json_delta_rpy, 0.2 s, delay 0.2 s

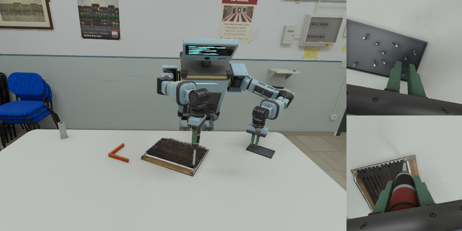R 669 -120 191, -1 1 -100, 88 -47 -1, 37. L 443 282 29, 0 0 -100, -61 -79 0, 13. Base. Camera 1504 -263 654, -92 3 -38, 3 100 2

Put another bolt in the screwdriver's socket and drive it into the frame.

{"right": {"grip": 0.00}, "left": {"position": {"x": 0.8, "y": 0.7, "z": -4.0}, "rotation": {"roll": -0.2, "pitch": 0.1, "yaw": -0.1}}}
